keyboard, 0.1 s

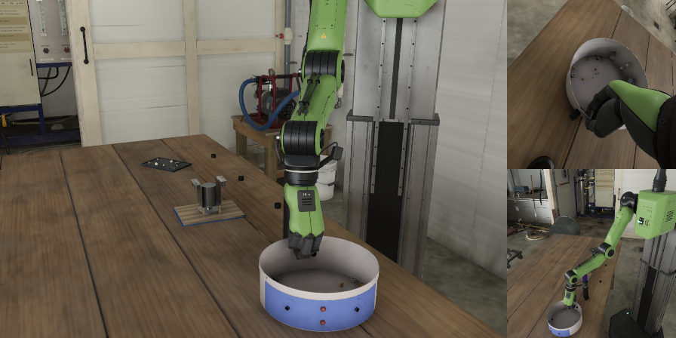R 92 453 903, -16 89 43, 18 45 -87, 1, tips 16 41 121, 23 56 123, 6 57 123, -10 40 61. Base. Camera 508, 0 31 95, 100 1 0

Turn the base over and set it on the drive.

> x1 ring 0 1 -2
